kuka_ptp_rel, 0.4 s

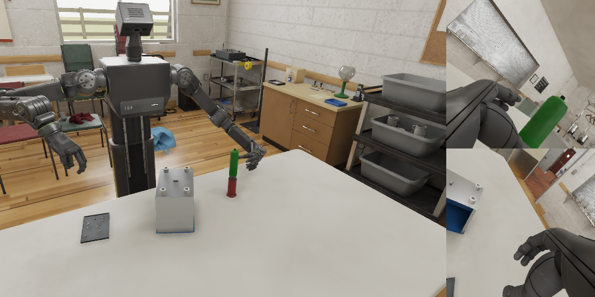R joints 21 82 -14 117 90 -64 -6, 453 -330 317, 0 0 -100, 82 57 0, 36, tips 12 15 104, 20 64 106, 5 64 105, -8 34 55, -18 33 50. L joints -1 42 -3 63 154 -77 -35, 430 337 168, -1 -100 6, -97 0 -23, 81, tips 12 11 103, 18 -86 105, 3 -90 106, -10 -87 103, -24 -84 88. Torso joints 782. Base. Camera 1346 -381 791, -75 50 -44, 53 84 5

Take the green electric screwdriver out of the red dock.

R: GRIP(44.5)
R: SET_thumb({thumb_x 0.0, thumb_y -14.3, thumb_z 1.1})
R: SET_index({index_x -3.5, index_y 15.5, index_z 0.7})
R: SET_middle({middle_x -1.0, middle_y -20.2, middle_z -17.2})
L: PTP_REL {A1 -0.04, A2 0.00, A3 0.03, A4 0.09, A5 0.00, A6 0.06, A7 0.01}
L: SET_little({little_x 0.1, little_y -0.5, little_z -1.0})
